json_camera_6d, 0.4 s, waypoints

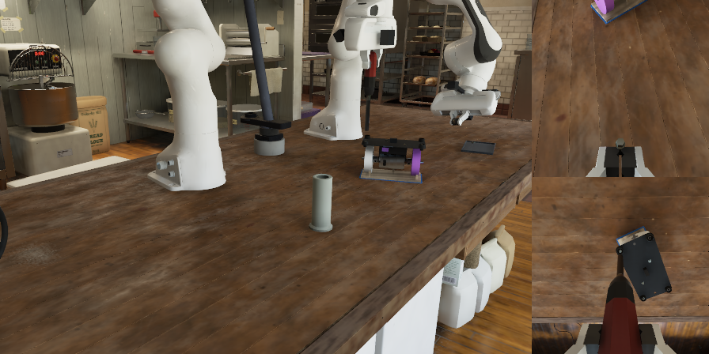R 265 -288 1199, 1 95 31, 65 -24 72, 27. L 600 -176 1496, -47 82 -32, -66 -9 75, 2. Camera 396, 0 -95 -30
{"right": {"position": [0.265, -0.288, 1.199], "rotation": [-0.756, -0.198, 0.624, 0.655, -0.236, 0.718], "gripper": 0.027}, "left": {"position": [0.600, -0.176, 1.496], "rotation": [-0.584, -0.566, -0.582, -0.660, -0.086, 0.746], "gripper": 0.002}}

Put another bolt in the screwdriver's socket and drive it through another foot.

{"right": {"position": [0.265, -0.288, 1.199], "rotation": [-0.756, -0.198, 0.624, 0.655, -0.235, 0.718], "gripper": 0.000}, "left": {"position": [0.506, -0.160, 1.422], "rotation": [-0.215, -0.856, -0.469, -0.756, -0.158, 0.635], "gripper": 0.004}}
